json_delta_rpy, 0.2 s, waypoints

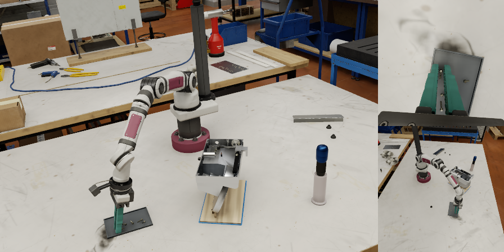R 409 -416 18, 1 -24 -97, -100 -5 0, 10. Camera 1382 -471 818, -85 29 -45, 37 92 -10

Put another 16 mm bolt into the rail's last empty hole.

{"arm": {"position": {"x": -0.1, "y": -0.4, "z": -2.9}}}
